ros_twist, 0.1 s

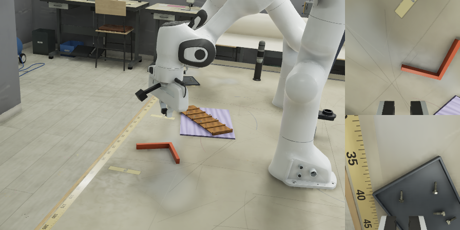R 631 -547 45, -1 -12 -99, -100 7 0, 13. L 481 470 200, 0 0 -100, 68 -74 0, 17. Camera 202 1715 701, 19 -91 -37, -97 -23 7

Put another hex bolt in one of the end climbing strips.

right_twist: {linear: {x: 0.003, y: -0.007, z: -0.035}, angular: {x: 0.00, y: 0.00, z: 0.00}}
right_gripper: {position: 0.013}
left_twist: {linear: {x: 0.000, y: 0.000, z: 0.000}, angular: {x: 0.00, y: 0.00, z: 0.00}}
left_gripper: {position: 0.017}
